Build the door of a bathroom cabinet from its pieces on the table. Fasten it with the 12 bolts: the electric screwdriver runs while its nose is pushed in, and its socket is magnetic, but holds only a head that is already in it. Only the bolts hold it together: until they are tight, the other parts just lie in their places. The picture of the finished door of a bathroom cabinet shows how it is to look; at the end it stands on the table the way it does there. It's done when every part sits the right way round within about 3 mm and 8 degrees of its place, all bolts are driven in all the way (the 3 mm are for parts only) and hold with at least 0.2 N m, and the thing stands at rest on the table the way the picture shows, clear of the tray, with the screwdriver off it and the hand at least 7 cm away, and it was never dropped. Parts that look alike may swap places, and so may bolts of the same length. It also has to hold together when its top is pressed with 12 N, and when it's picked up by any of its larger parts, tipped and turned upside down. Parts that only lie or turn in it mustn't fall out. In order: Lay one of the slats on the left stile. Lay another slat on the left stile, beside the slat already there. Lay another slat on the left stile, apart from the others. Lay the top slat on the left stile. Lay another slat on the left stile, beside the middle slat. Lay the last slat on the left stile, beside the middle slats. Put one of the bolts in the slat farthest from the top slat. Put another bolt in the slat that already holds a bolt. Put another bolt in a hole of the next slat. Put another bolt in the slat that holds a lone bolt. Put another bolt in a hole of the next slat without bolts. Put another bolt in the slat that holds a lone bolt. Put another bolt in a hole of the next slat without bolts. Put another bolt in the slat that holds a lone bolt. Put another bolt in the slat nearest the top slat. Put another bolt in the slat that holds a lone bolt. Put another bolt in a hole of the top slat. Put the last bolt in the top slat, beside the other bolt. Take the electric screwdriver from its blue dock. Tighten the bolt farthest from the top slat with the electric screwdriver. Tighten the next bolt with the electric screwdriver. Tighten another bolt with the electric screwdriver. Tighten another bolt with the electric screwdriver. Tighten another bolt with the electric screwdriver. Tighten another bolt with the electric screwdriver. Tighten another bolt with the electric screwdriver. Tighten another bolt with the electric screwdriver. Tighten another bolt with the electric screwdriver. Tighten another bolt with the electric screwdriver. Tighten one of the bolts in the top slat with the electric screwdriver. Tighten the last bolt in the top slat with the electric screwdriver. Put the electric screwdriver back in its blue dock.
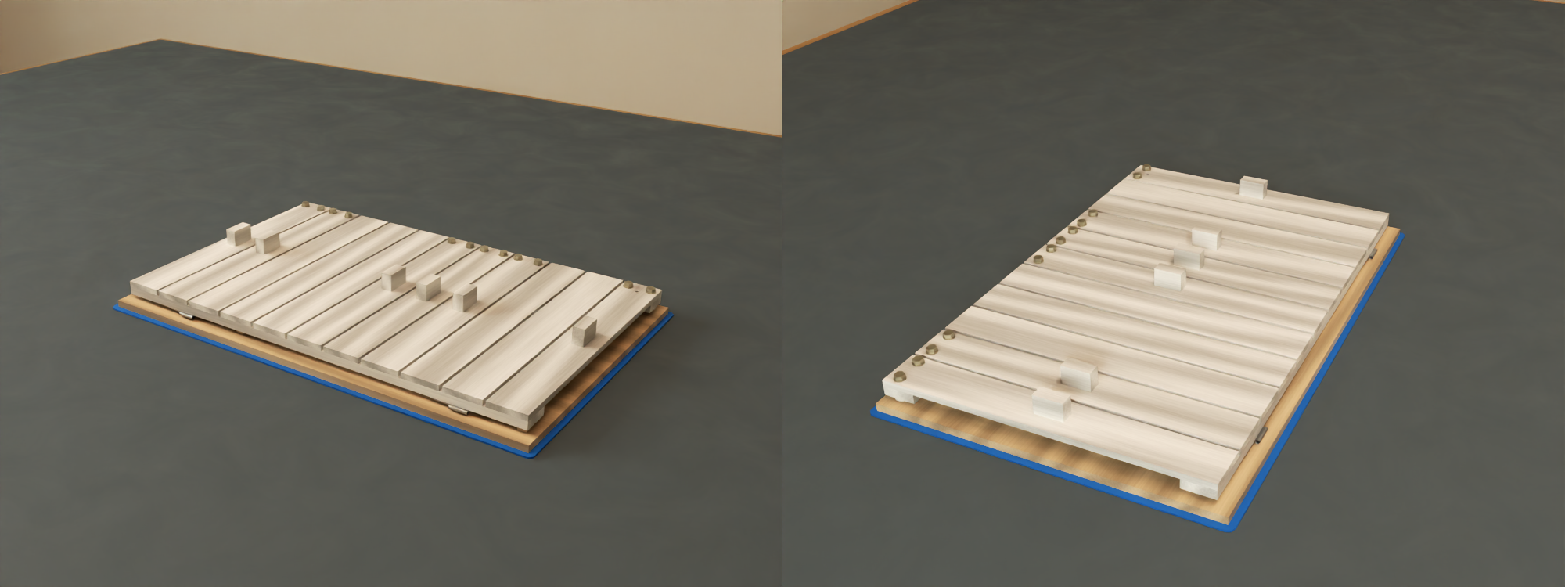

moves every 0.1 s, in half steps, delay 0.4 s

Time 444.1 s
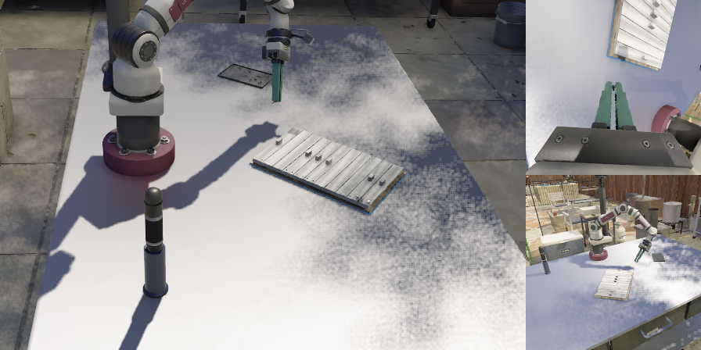C534 R526711655503582442454450427006

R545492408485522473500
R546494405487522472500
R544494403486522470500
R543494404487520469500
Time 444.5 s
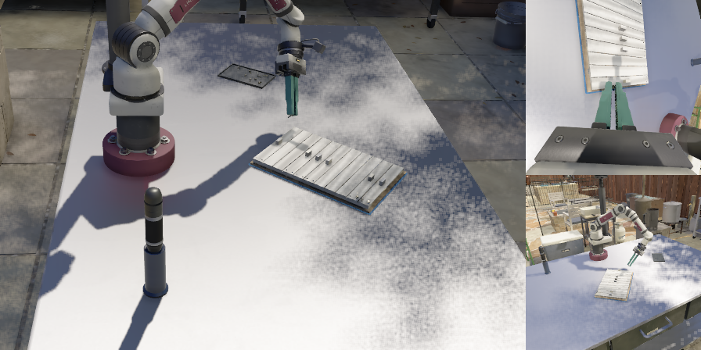C534 R535710636507574433434453442006

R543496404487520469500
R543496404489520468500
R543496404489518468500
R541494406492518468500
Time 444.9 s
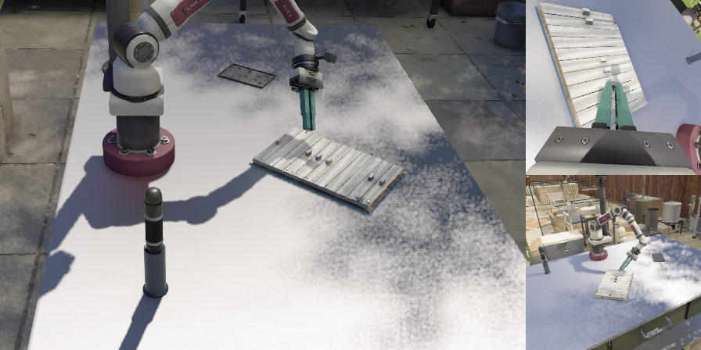C534 R545708616509566425417464458006

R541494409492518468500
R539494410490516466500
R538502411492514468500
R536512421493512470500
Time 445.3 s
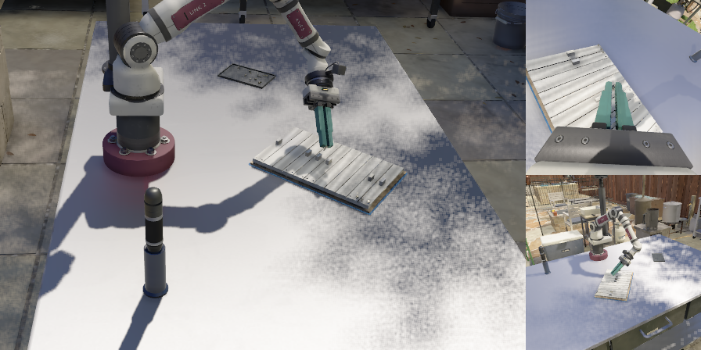C534 R554707595512558419406481473006

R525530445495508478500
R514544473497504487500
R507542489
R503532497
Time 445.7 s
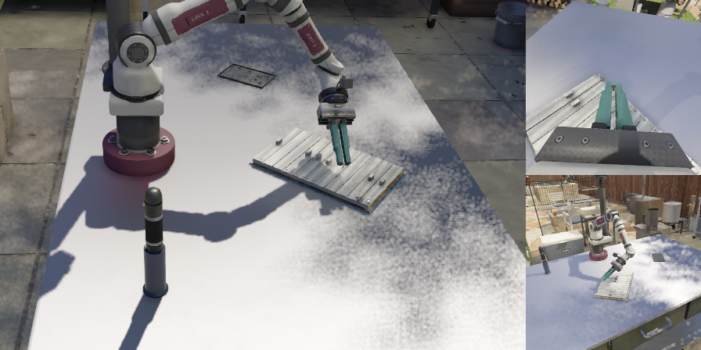C534 R562707576514551415401502485006

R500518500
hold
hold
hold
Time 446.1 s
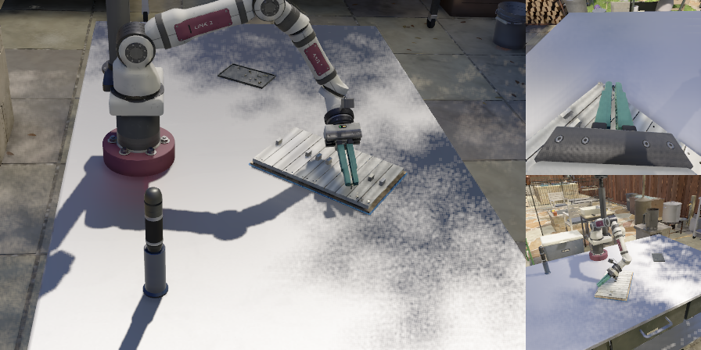C534 R565715571515548413401510488006

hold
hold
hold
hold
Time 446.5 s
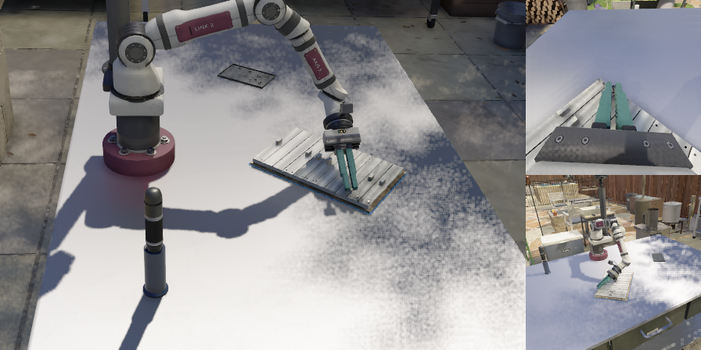C534 R565717571516548414401510488006

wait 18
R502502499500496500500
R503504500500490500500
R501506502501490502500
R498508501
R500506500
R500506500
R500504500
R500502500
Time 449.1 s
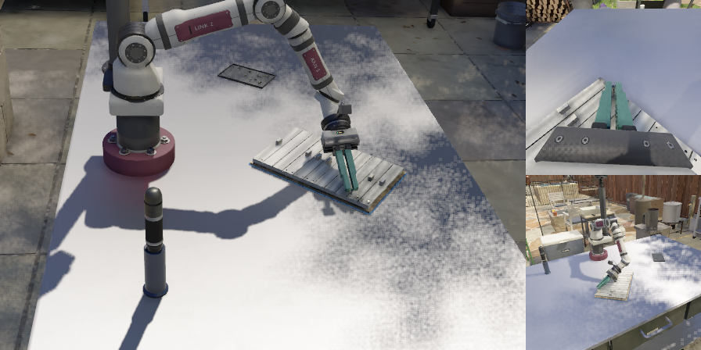C534 R565718571520548415402510482006

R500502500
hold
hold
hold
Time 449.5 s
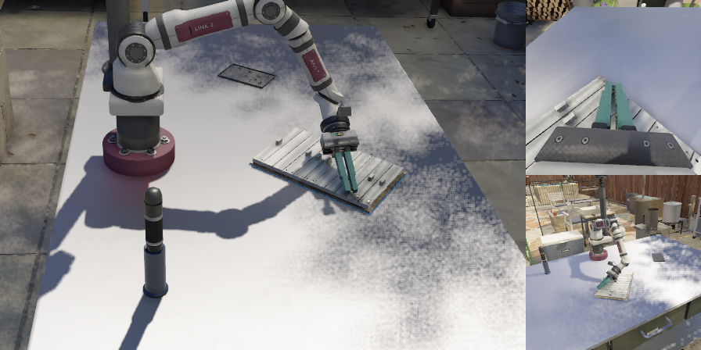C534 R565719571520548415402510482006

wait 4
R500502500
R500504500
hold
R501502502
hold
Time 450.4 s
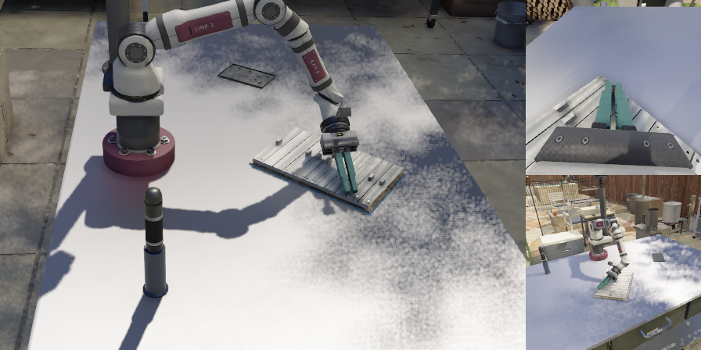C534 R565719571520548415402510482006

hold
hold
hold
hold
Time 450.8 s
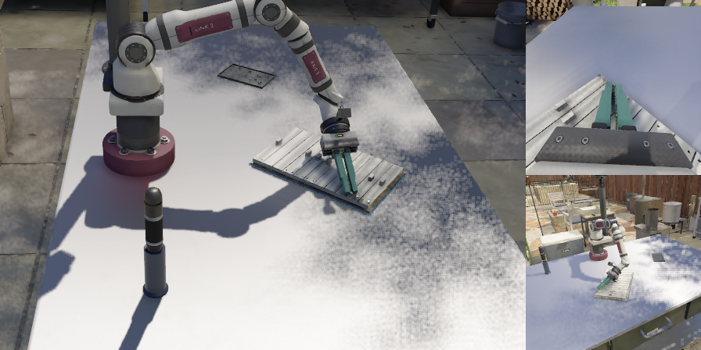C534 R565719571520548415402510483006

hold
R500500500500498500514
R500500500500498500505
hold
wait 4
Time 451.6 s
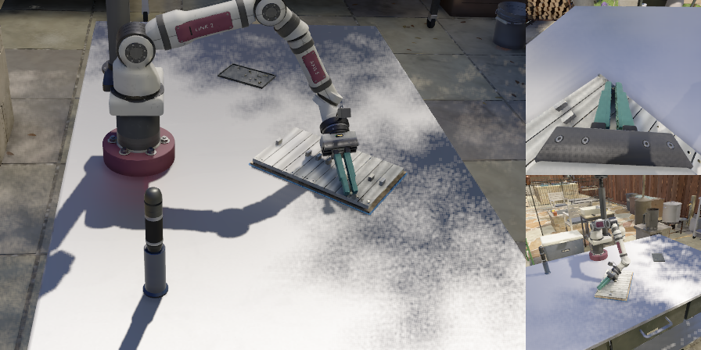C534 R565719571521548415402509482018

hold
hold
hold
hold
